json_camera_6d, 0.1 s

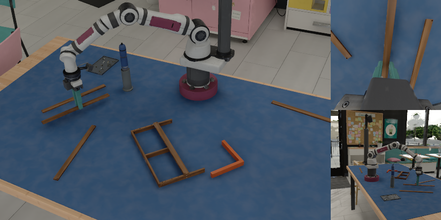R -364 -23 1833, 5 78 62, -57 -48 66, 18. Camera 1130, -6 -79 -61
{"arm": {"position": [-0.364, -0.023, 1.833], "rotation": [-0.817, 0.388, -0.427, -0.575, -0.483, 0.660], "gripper": 0.018}}

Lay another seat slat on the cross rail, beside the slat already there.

{"arm": {"position": [-0.351, -0.030, 1.814], "rotation": [-0.784, 0.422, -0.455, -0.617, -0.455, 0.642], "gripper": 0.000}}
